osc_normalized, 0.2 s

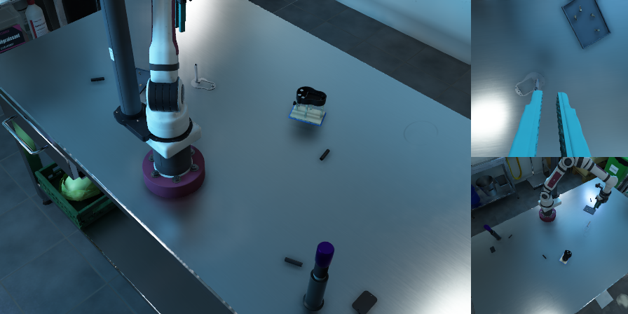R 283 292 217, -5 4 -100, 20 98 2, 17. Camera -563 -808 1102, 48 49 -73, 72 -70 1

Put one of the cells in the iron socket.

[-0.163, 0.170, -0.132, 0.023, 0.024, -0.104, 0.58]
